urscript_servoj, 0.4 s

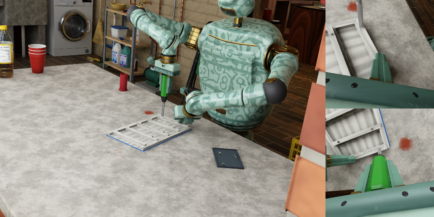R joints 127 36 -109 125 -104 90 -122, 414 -127 901, 0 0 -100, 0 -100 0, 31. L joints 95 29 -108 101 -64 50 -89, 408 -24 792, -38 -66 -64, -87 50 -1, 0. Torso joints 206. Base. Camera 1642 1023 1415, -69 -64 -34, -70 70 9
servoj([2.2163, 0.6301, -1.9058, 2.1891, -1.8217, 1.5652, -2.1288]) # right
rq_move(184) # right
servoj([1.6655, 0.4998, -1.8768, 1.7583, -1.1109, 0.8694, -1.5458]) # left
rq_move(255) # left
set_torso([0.206])
set_base([0.000, 0.000, 0.0000])

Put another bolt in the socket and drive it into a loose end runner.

servoj([2.2070, 0.6272, -1.9109, 2.1835, -1.8260, 1.5594, -2.1261]) # right
rq_move(207) # right
servoj([1.6651, 0.4967, -1.8792, 1.7550, -1.1128, 0.8694, -1.5443]) # left
set_base([0.000, 0.000, -0.0001])
